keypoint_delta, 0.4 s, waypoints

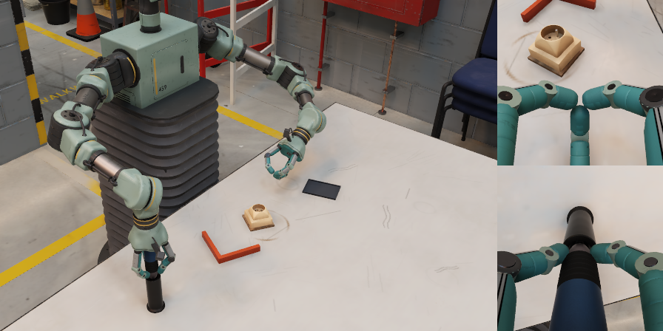R -226 1069 1112, 1 100 0, -100 1 6, 24, tips 0 -20 145, 17 10 145, -17 10 145. L 99 1121 1603, -55 48 -68, -82 -44 36, 6, tips 0 11 133, 10 -6 133, -10 -6 132. Base. Camera 1204, 1 56 83, 100 -2 0

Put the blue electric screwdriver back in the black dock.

R500509499486500502515500500t498520490i478488486m526484483 L500500500504502499496498502t500500500i500500500m500500500 B500500500
